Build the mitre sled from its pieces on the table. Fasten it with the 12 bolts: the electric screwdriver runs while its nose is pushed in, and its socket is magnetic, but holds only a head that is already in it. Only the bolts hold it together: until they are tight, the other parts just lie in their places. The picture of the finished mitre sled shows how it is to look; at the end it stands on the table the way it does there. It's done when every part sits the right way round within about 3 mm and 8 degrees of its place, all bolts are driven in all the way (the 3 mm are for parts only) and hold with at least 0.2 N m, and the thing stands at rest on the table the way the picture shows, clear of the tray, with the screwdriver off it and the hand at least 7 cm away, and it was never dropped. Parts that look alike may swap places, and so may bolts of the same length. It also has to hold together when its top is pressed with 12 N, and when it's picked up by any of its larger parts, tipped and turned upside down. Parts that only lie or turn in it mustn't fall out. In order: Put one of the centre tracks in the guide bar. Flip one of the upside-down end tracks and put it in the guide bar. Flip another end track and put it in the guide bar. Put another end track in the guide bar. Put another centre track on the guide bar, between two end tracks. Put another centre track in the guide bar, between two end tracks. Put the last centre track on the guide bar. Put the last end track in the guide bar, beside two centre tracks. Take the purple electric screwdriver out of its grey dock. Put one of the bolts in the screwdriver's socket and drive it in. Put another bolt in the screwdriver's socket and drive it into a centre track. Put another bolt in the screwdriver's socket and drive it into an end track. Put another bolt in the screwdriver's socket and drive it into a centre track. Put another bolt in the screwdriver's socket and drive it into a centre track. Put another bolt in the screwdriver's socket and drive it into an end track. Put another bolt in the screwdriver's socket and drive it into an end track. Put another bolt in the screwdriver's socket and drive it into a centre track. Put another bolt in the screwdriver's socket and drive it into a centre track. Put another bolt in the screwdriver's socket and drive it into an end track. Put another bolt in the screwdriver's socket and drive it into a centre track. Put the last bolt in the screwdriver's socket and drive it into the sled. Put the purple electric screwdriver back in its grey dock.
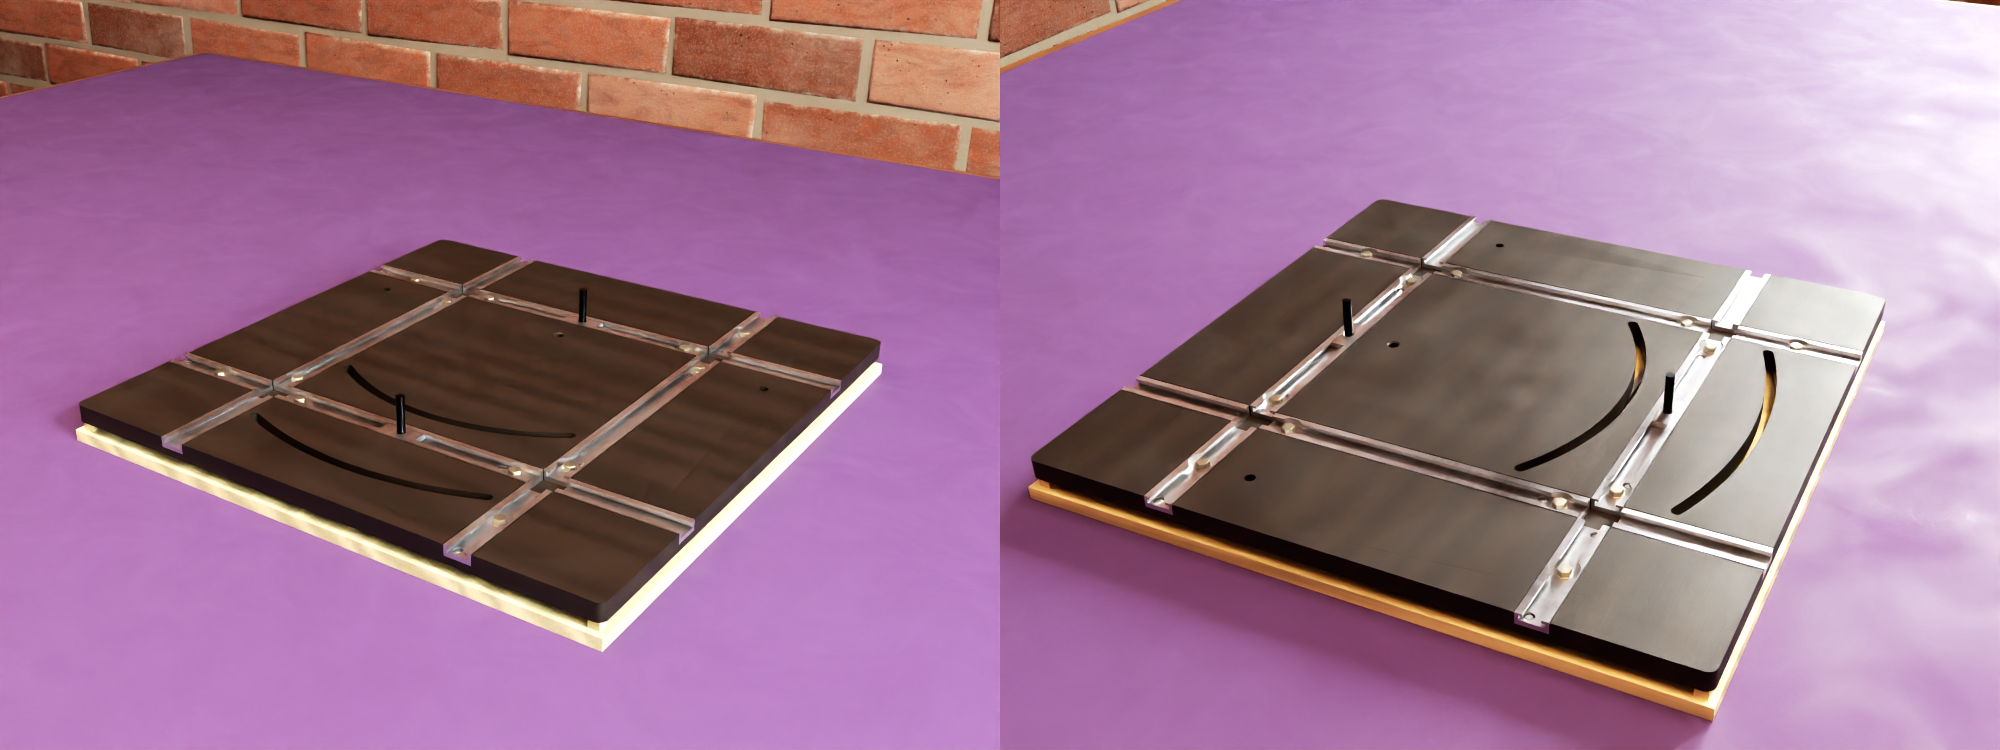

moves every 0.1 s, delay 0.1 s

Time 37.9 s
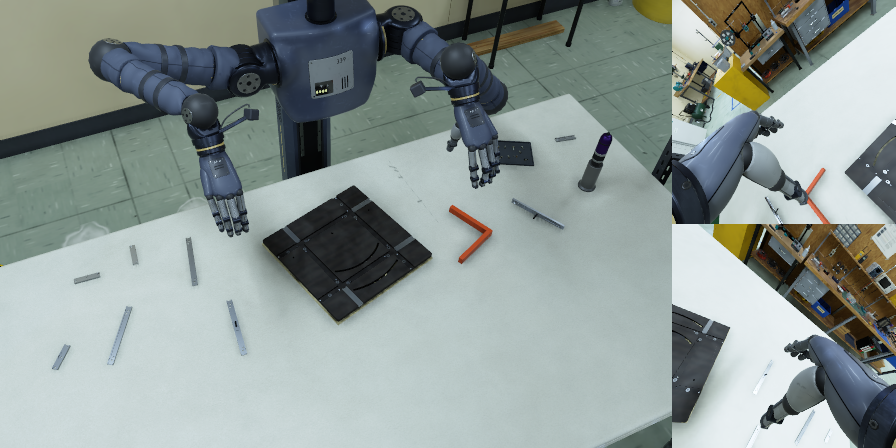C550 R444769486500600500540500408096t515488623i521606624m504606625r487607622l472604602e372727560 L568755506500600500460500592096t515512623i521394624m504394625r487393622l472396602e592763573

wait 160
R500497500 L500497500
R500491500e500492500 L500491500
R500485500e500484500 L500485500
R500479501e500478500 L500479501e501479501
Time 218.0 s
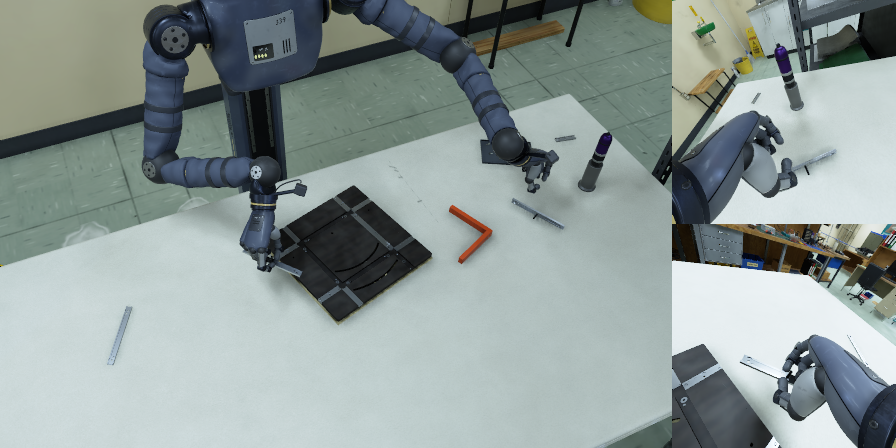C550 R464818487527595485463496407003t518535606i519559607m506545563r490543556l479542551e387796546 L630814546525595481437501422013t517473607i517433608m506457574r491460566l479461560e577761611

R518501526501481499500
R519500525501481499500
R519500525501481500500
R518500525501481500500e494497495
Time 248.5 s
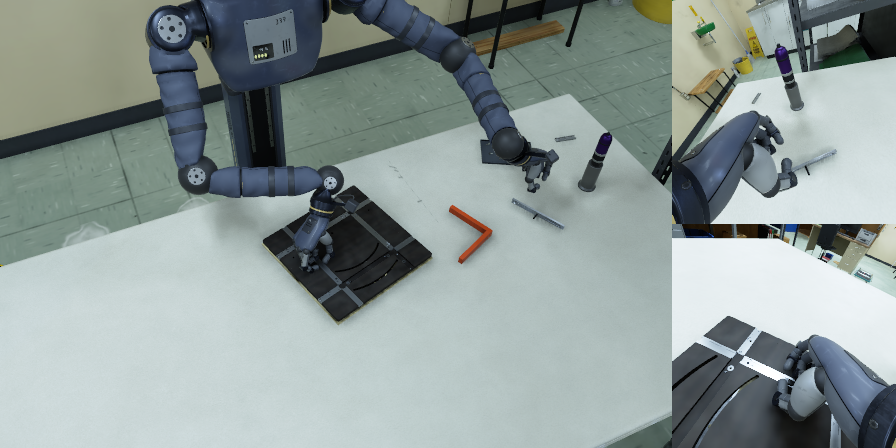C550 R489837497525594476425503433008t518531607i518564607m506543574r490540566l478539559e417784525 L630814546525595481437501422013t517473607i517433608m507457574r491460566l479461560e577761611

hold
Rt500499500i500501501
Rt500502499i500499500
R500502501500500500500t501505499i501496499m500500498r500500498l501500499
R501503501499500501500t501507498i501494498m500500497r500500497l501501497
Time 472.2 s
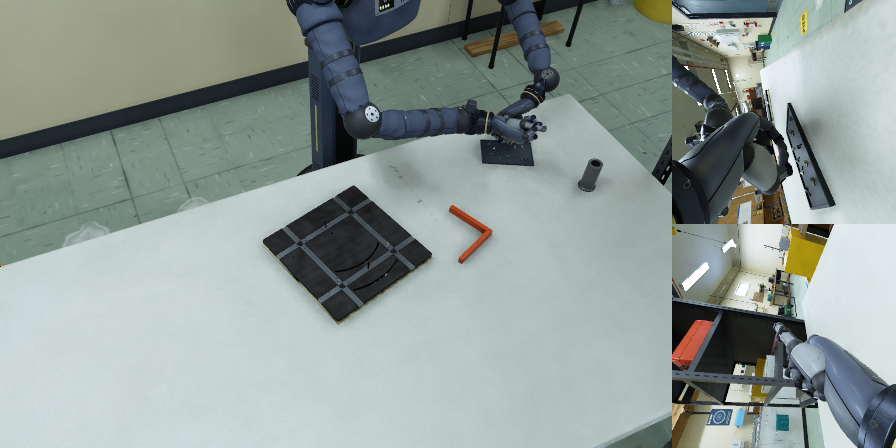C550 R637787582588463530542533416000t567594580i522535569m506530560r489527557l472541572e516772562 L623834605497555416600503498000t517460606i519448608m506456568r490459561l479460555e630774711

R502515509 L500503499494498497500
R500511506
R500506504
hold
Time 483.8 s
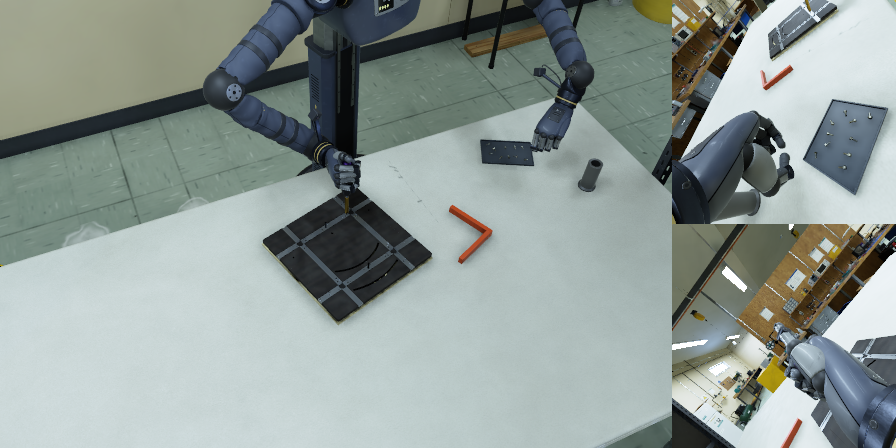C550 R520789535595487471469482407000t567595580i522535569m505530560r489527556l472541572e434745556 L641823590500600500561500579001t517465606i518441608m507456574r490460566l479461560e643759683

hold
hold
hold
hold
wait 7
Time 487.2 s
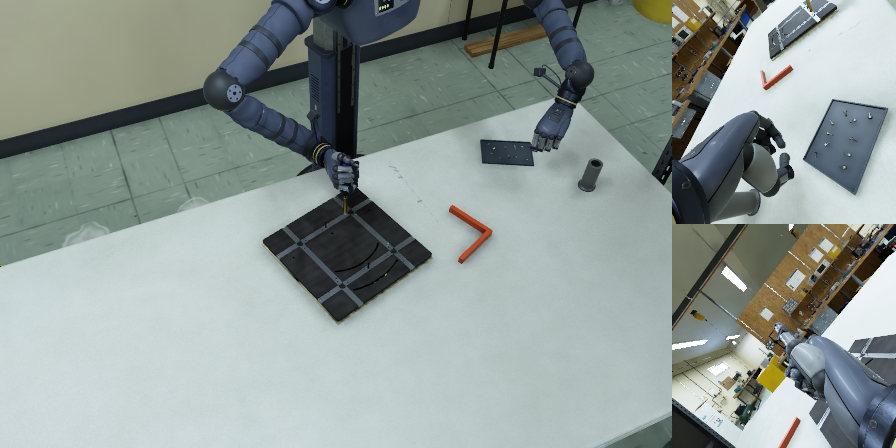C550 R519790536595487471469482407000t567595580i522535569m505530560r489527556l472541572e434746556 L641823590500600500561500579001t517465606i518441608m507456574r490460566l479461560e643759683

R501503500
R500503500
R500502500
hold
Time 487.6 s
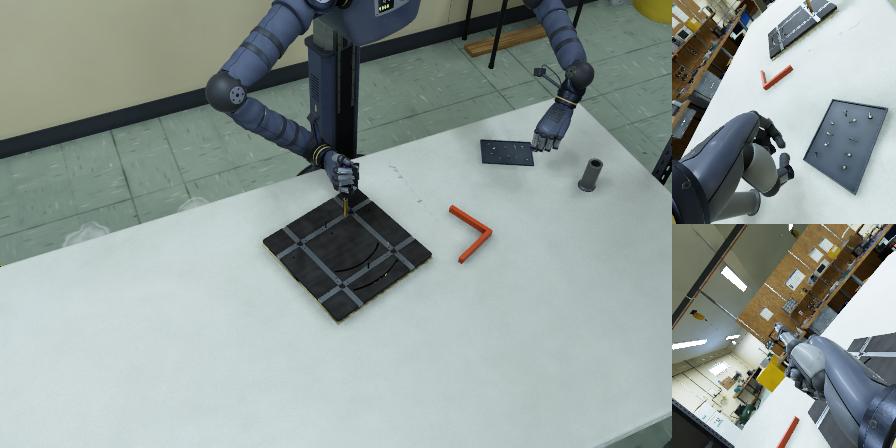C550 R519791535595487471469482407000t567595580i522535569m505530560r489527556l472541572e435746556 L641823590500600500561500579001t517465606i518441608m507456574r490460566l479461560e643759683

hold
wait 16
R500500501
R500501501
R501502500
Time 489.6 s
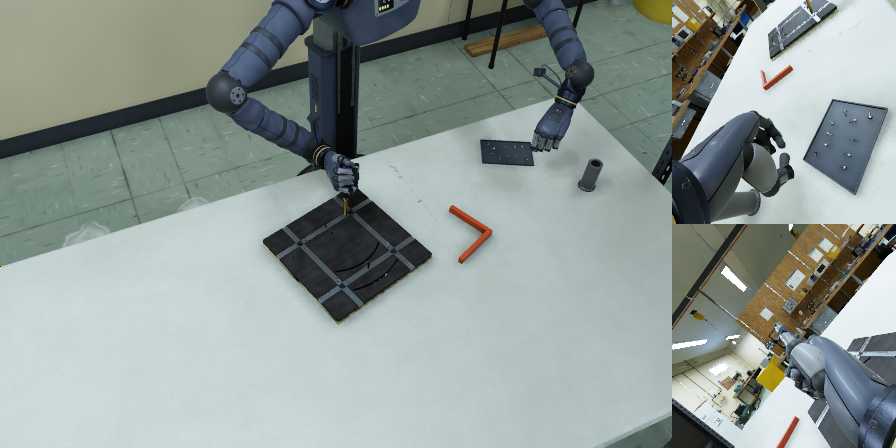C550 R519792536595487471469482407000t567595580i522535569m505530560r489527556l472541572e435747555 L641823590500600500561500579001t517465606i518441608m507456574r490460566l479461560e643759683

R501503500
R501503501
R500504501
R500504500
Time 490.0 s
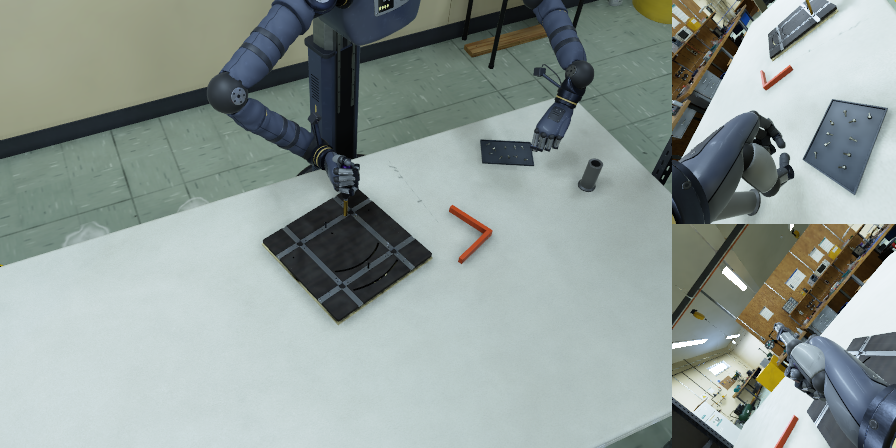C550 R520792536595488471469481407000t567595580i522535569m505530560r489527556l472541572e436747555 L641823591500600500561500579001t517465606i518441608m507456574r490460566l479461560e643759683

hold
R500503499
hold
hold
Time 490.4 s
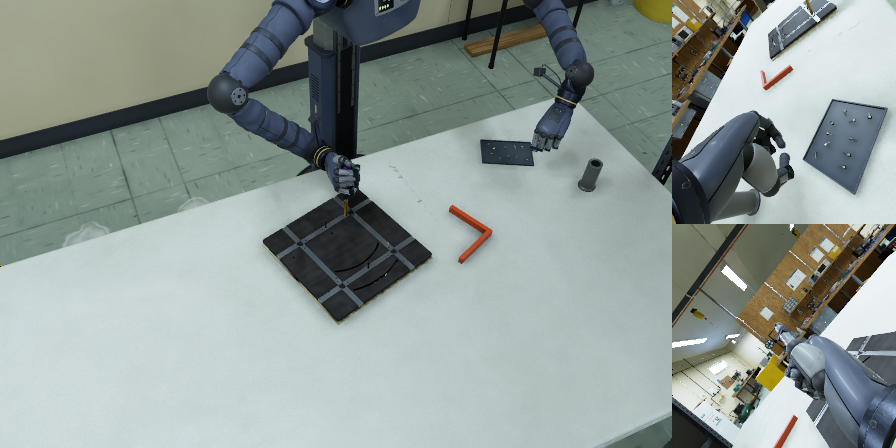C550 R520793536595488471469481407000t567595580i522535569m506530560r489527556l472541572e436747555 L641823591500600500561500579001t517465606i518441608m507456574r490460566l479461560e643759683

R500503500
hold
hold
R499503500
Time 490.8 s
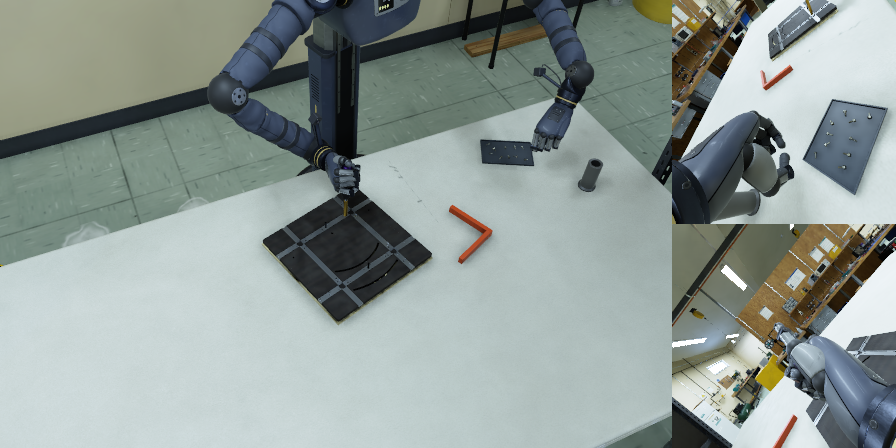C550 R520793536595488471469481407000t567595580i522535569m506530560r489527556l472541572e436747555 L641823591500600500561500579001t517465606i518441608m507456574r490460566l479461560e643759683

hold
R499503501
hold
R499504500
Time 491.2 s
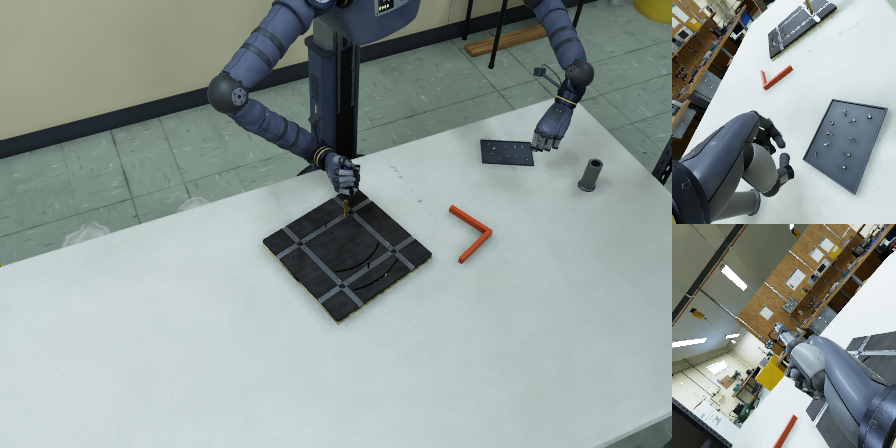C550 R520793536595488471469481407000t567595580i522535569m506530560r489527556l472541572e436747555 L641823591500600500561500579001t517465606i518441608m507456574r490460566l479461560e643759683

hold
hold
R500503500
hold
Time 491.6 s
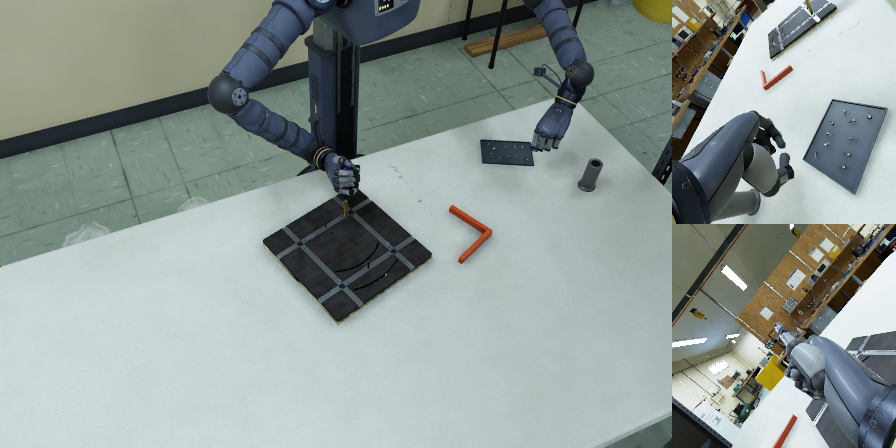C550 R520793536595488471469481407000t567595580i522535569m506530560r489527556l472541572e436748555 L641823591500600500561500579001t517465606i518441608m507456574r490460566l479461560e643759683

hold
hold
hold
hold
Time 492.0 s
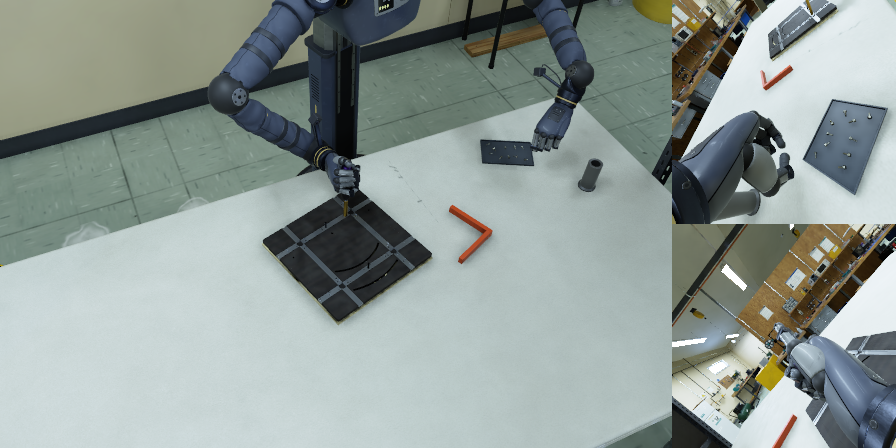C550 R520793536595488471469481407000t567595580i522535569m506530560r489527556l472541572e436748555 L641823591500600500561500579001t517465606i518441608m507456574r490460566l479461560e643759683

hold
hold
hold
hold
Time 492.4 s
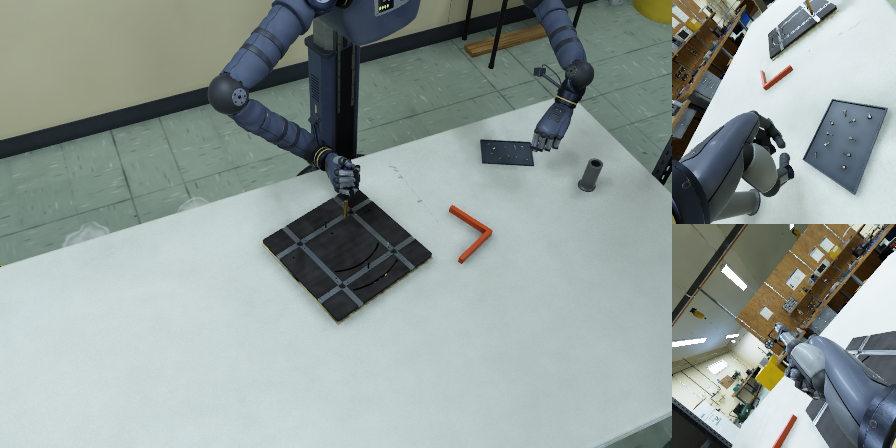C550 R520793536595488471469481407000t567595580i522535569m506530560r489527556l472541572e436748555 L641823591500600500561500579001t517465606i518441608m507456574r490460566l479461560e643759683

hold
hold
hold
hold
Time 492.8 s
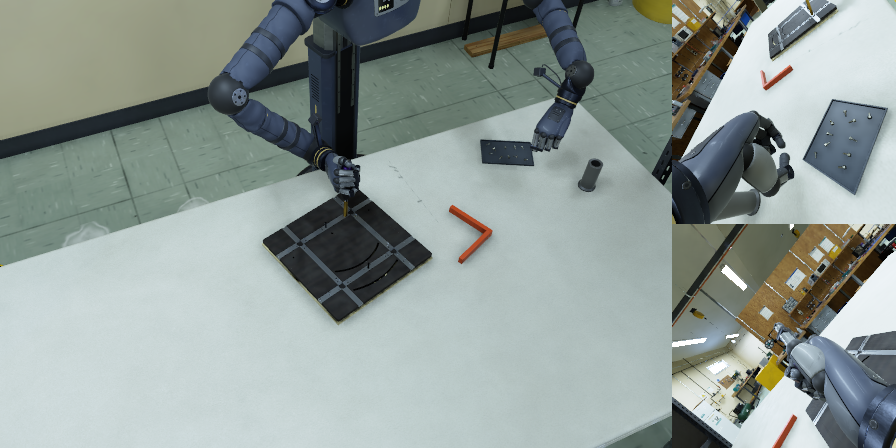C550 R520793536595488471469481407000t567595580i522535569m506530560r489527556l472541572e436748555 L641823591500600500561500579001t517465606i518441608m507456574r490460566l479461560e643759683

R500503500
hold
R500504500
hold
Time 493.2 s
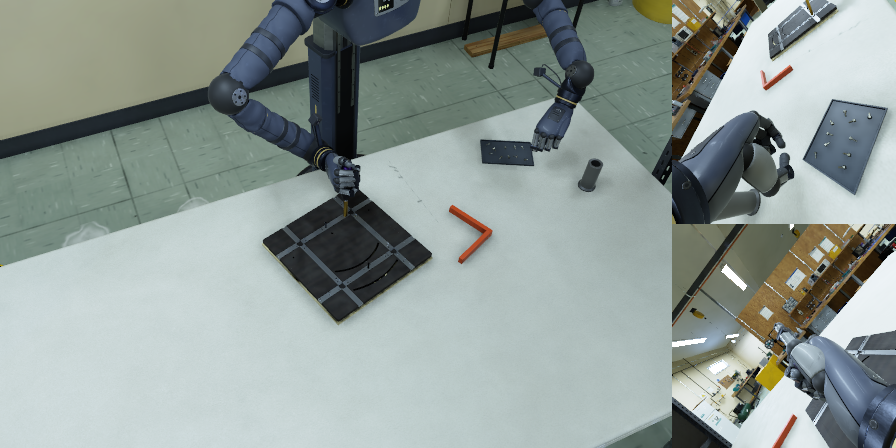C550 R520794536595488471469481407000t567595580i522535569m506530560r489527556l472541572e436748555 L641823591500600500561500579001t517465606i518441608m507456574r490460566l479461560e643759683

hold
R499504500
hold
R500504500
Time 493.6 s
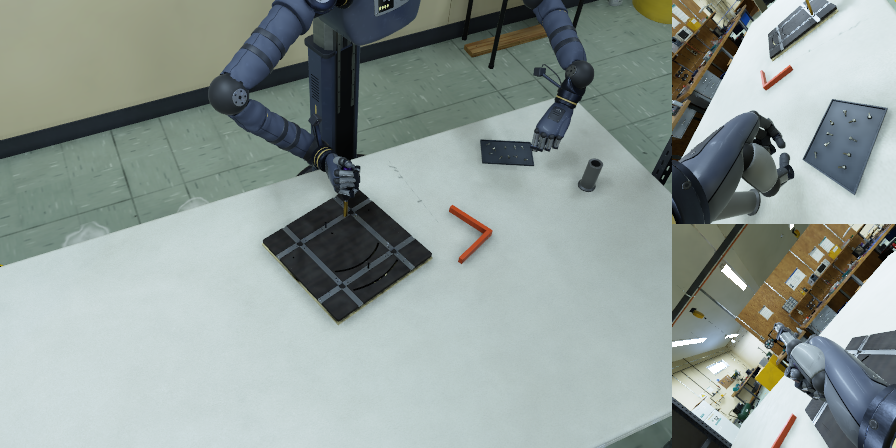C550 R520794536595488471469481407000t567595580i522535569m506530560r489527556l472541572e436748555 L641823591500600500561500579001t517465606i518441608m507456574r490460566l479461560e643759683

R500504500
hold
R500505500i500500497r500502497
Ri500500496
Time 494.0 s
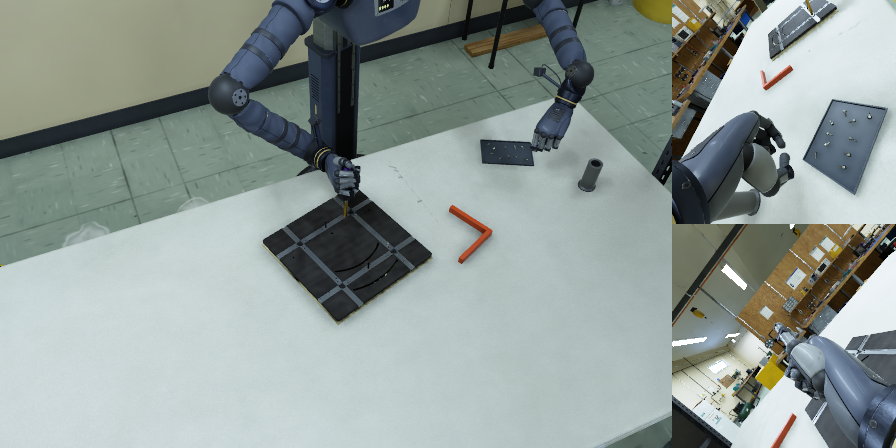C550 R520794536595489471470481407000t567595580i522535568m506530560r489527556l472541572e437748555 L641823591500600500561500579001t517465606i518441608m507456574r490460566l479461560e643759683

hold
hold
hold
hold
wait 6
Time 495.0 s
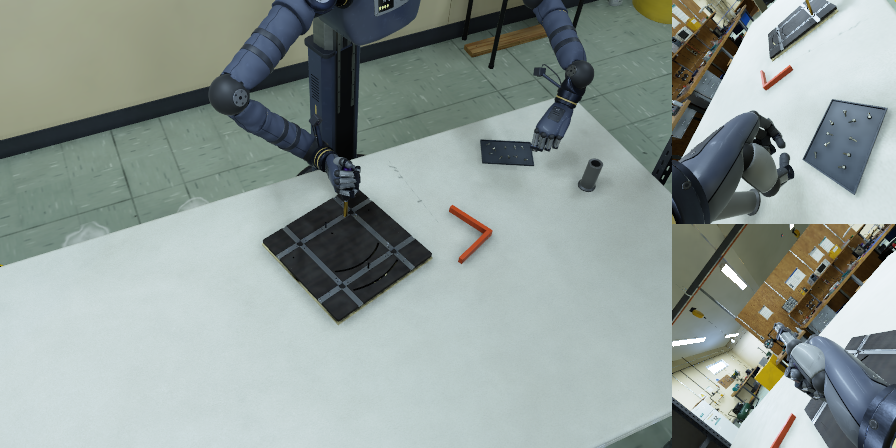C550 R520794536595489471469481407000t567594580i522535568m506530560r489527556l472541572e437748555 L641823591500600500561500579001t517465606i518441608m507456574r490460566l479461560e643759683

hold
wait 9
R499503500
R500501500
R500498500
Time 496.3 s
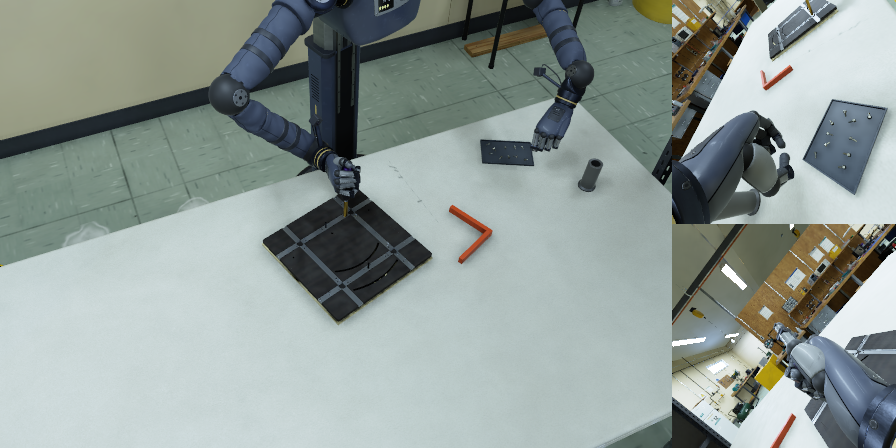C550 R520794536595489471469481407000t567594580i522535568m506530560r489527556l472541572e436748555 L641823591500600500561500579001t517465606i518441608m507456574r490460566l479461560e643759683

R499494500
R498491500
R498487500
R498487501
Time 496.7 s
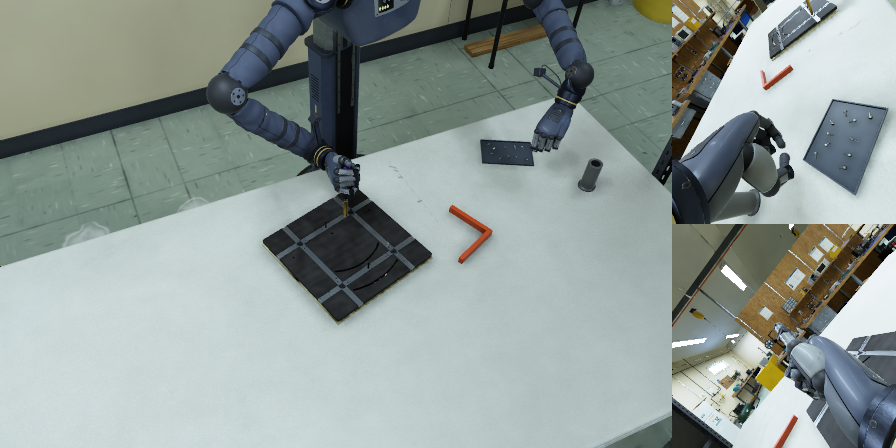C550 R520791535595488471469482407000t567594580i522535568m505530560r489527556l472541572e435746556 L641823590500600500561500579001t517465606i518441608m507456574r490460566l479461560e643759683

R499491501
R499495500
hold
R500499500
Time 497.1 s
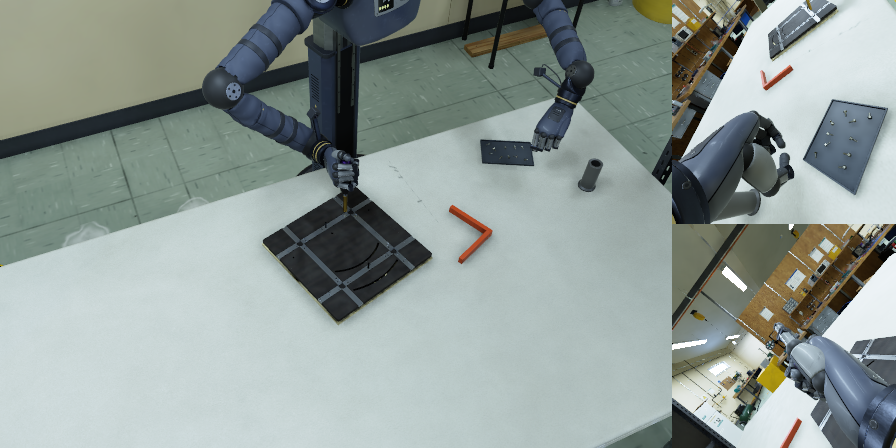C550 R519788535595487471469482407000t567594580i522535568m505530560r489527556l472541572e433744556 L641823590500600500561500579001t517465606i518441608m507456574r490460566l479461560e643759683

hold
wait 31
Li500501500
R500497500 L499501501500502500500
R500495500 L497502503500505500500
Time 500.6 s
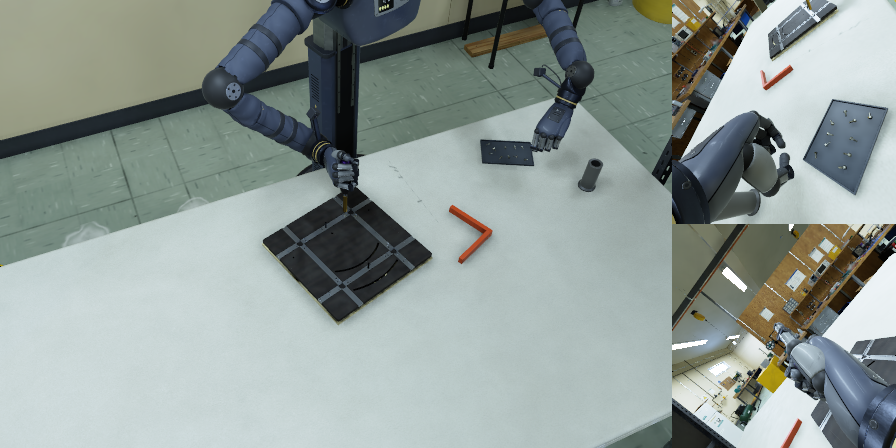C550 R519788535595487471469482407000t567594580i522535568m505530560r489527556l472541572e433744556 L641823591500600500562500579001t517465606i518442608m507456574r490460566l479461560e643759683

R500491500 L494503505500510500500
R500487500 L491505507500514500500
R502483501500499501500 L490507508500517500500
R506480504500498500500 L490508508500518500500
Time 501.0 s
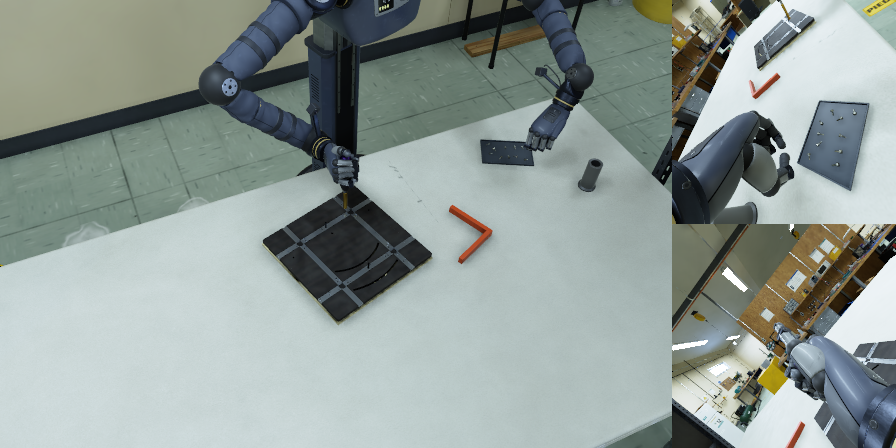C550 R519782535595487472470482407000t567594580i522535568m505530560r489527556l472541572e431740557 L637825593500600500576500565000t517465606i518442608m507456574r490460566l479461560e642760681

R515481508500495500500 L489507508500518501500
R525485512500491500500 L489506508500518500500
R534490515500488501500 L490506507500518500500
R541495519500486501500e516509490 L491506507500518500500
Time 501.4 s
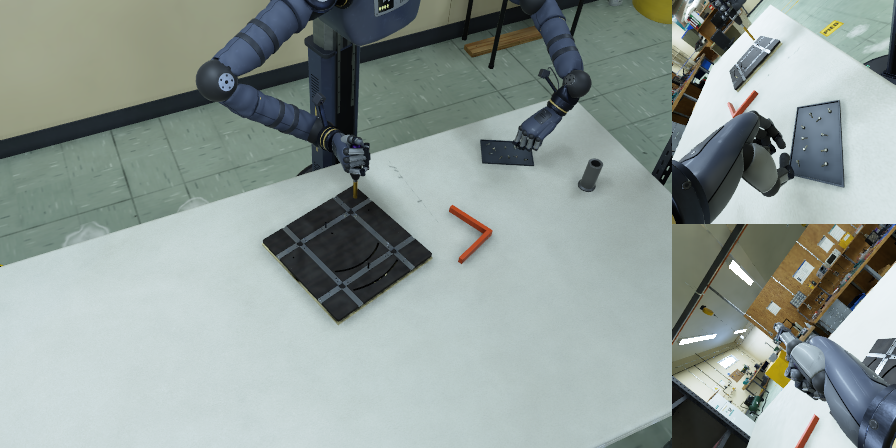C550 R530776541598487483481482404000t567594580i522535568m505530560r489527556l472541572e432740556 L633828596500600500591500542000t517465606i518442608m507456574r490460566l479461560e641761678

R545498520500484500500 L490506507500518500500
R547499519499483500500 L490506507500518500500
R548499519499484501500 L490506508500518500500
R547498520500484501500 L490507508501518500500
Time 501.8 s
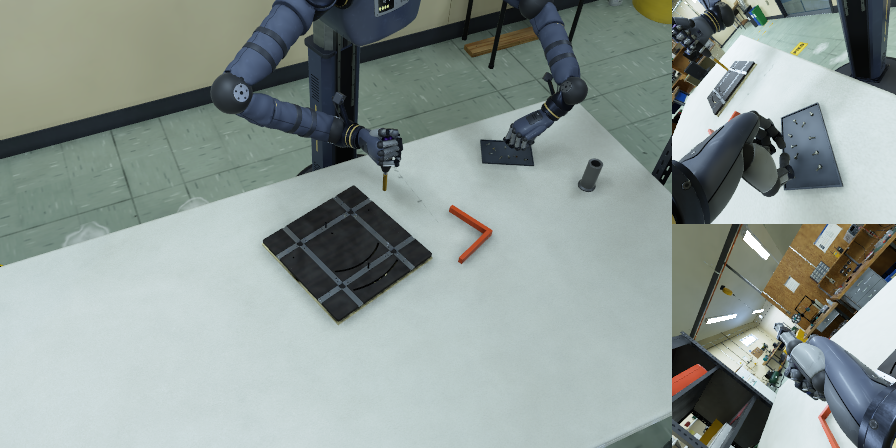C550 R550775550599486507504481402000t567594580i522535568m505530560r489527556l472541572e442746551 L628831599500600499599500516000t517465606i518442608m507456574r490460566l479461560e640762674

R546498520500483501500 L491507508501518500500
R544498519500484501500e529507488 L491507507500518500500
R542498518500485501500 L492509507500516500500
R538499518500486501500 L494510506500512500500
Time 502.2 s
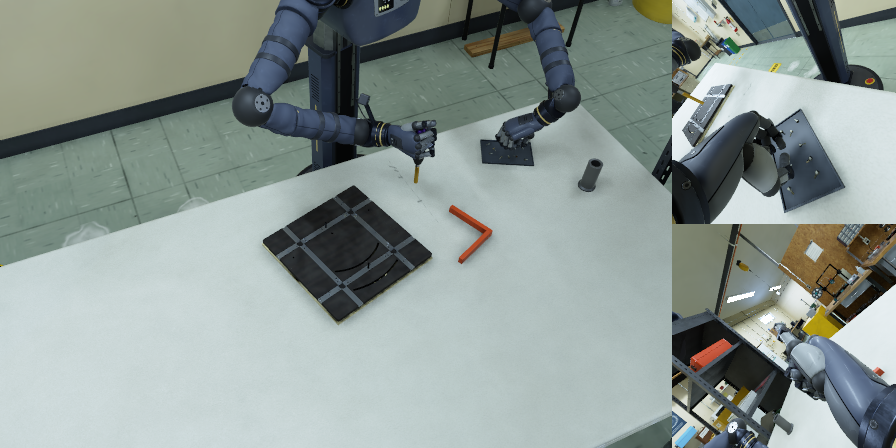C550 R569775560594486530527481406000t567594580i522535568m505530560r489527556l472541572e454750546 L624834602500600500599500490000t517465606i518442608m507456574r490460566l479461560e638763670

R529499514500489501500 L495509503500507500500
R518499508500493501500 L497507501500503500500
R508499504 L499504500
hold
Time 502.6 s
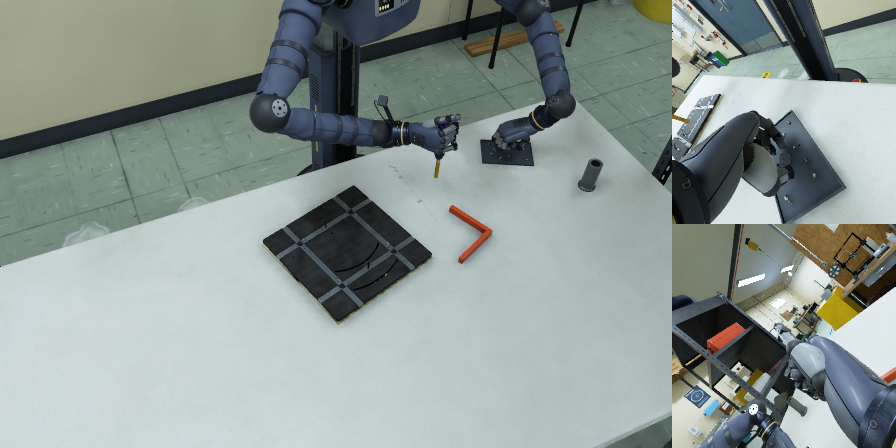C550 R578775564590486541538481409000t567595580i522535568m505530560r489527556l472541572e461752545 L623838603500600500599500483000t517465606i518442608m507456574r490460566l479461560e637764668

hold
hold
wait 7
L500500502
L499501505
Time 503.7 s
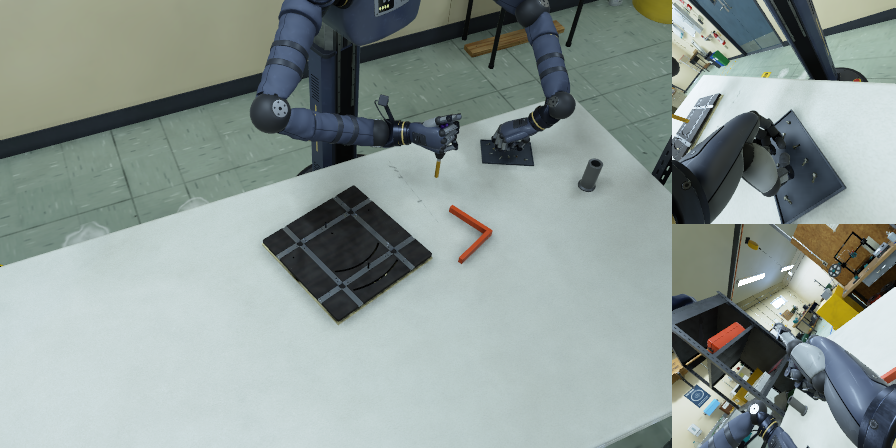C550 R578775564590486540538481409000t567595580i522535568m505530560r489527556l472541572e461752545 L623838603500600500599500483000t517465606i518442608m507456574r490460566l479461560e637764669

L499503508
L499504511501500500500
L499505511
L500506507
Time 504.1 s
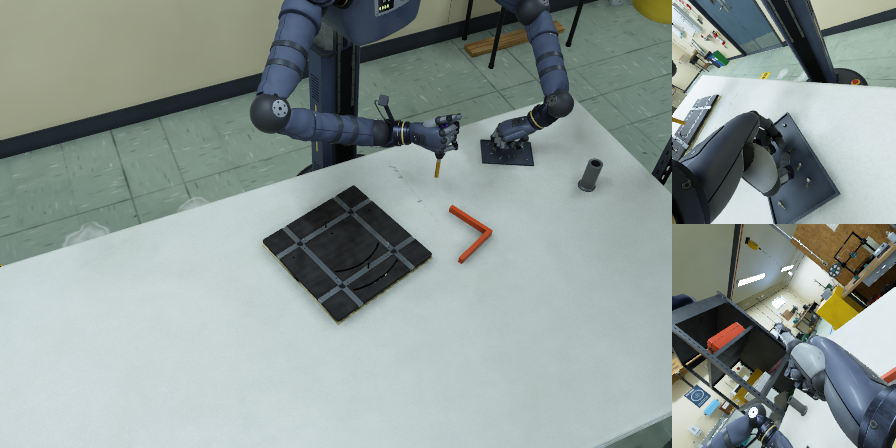C550 R578775564590486540538481409000t567595580i522535568m505530560r489527556l472541572e461752545 L623839607500600501599500483000t517465606i518442608m507456574r490460566l479461560e638765672

L500505503
L500504501
hold
hold
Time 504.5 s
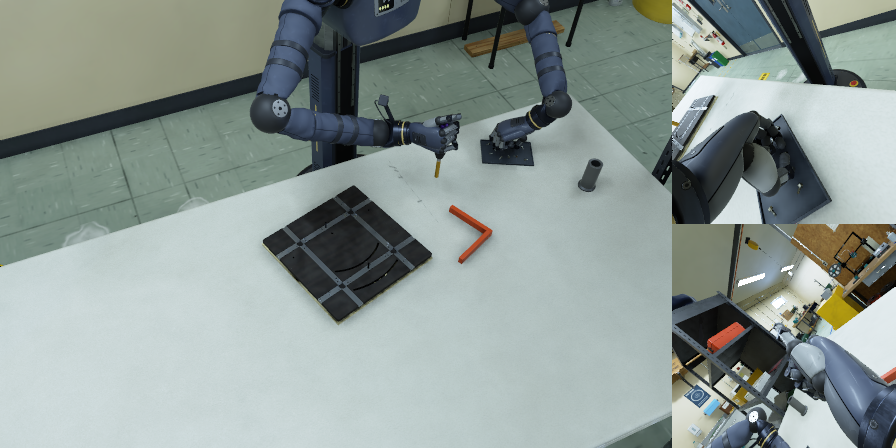C550 R578775564590486540538481409000t567595580i522535568m505530560r489527556l472541572e461752545 L623841608500600501599500483000t517465606i518442608m507456574r490460566l479461560e638766672

Lt500498500i500503500
Lt500496500i501505500
Li501505500
Lt500497500i501505499
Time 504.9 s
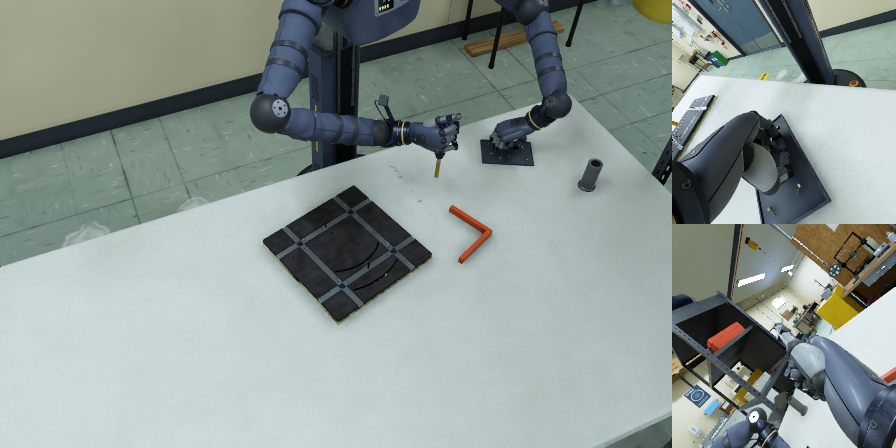C550 R578775564590486540538481409000t567595580i522535568m505530560r489527556l472541572e461752545 L623841608500600501599500483000t517461606i519446608m507456574r490460566l479461560e638766672

Lt500497500i500503500
Lt500497500
Lt500500499i500501499
Lt501498497i501504497m500500497r500500497l500500498
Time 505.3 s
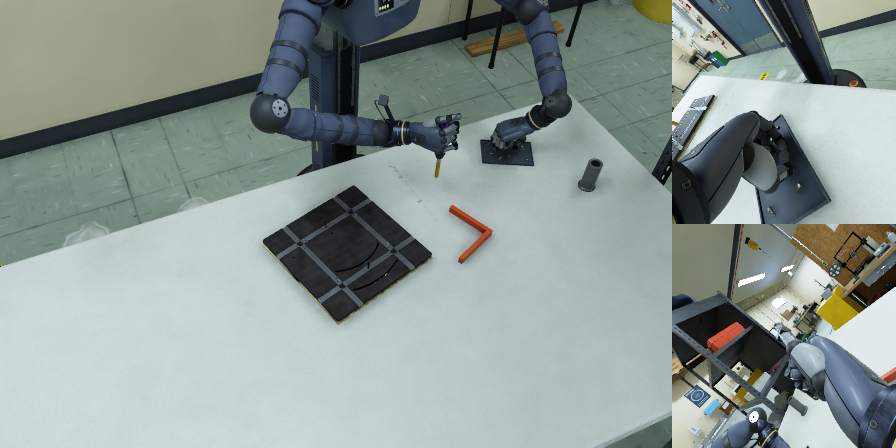C550 R578775565590486540538481409000t567595580i522535568m505530560r489527556l472541572e461752545 L623841608500600501599500483000t517460607i519448608m507456574r490460566l479461560e638766672

Ll501500497
Lt501497499m500500497r500500497
L500495500t500497499i500503499m500500497r500500497l501499497
L500489501m500500497
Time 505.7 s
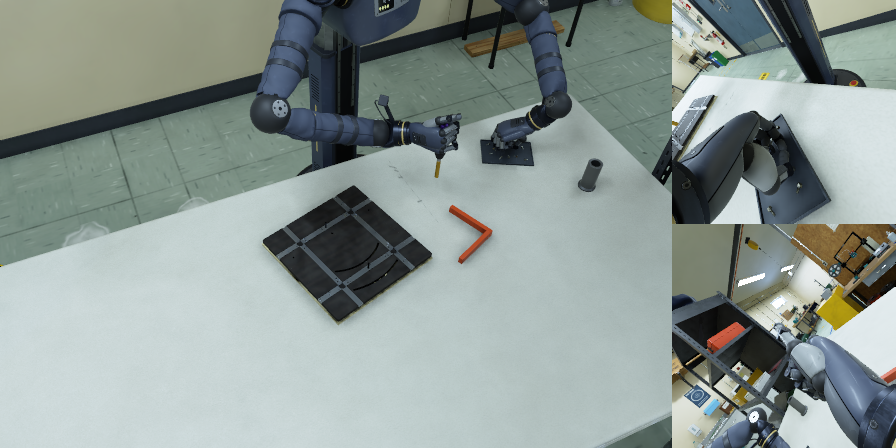C550 R578775564590486540538481409000t567595580i522535568m505530560r489527556l472541572e461752545 L623840608500600501599500483000t518461606i519448608m507456570r490460562l479461557e638765672

L500490501m500500497r500500497l500500498
Lr500499498l500499498
hold
hold
Lt500498499
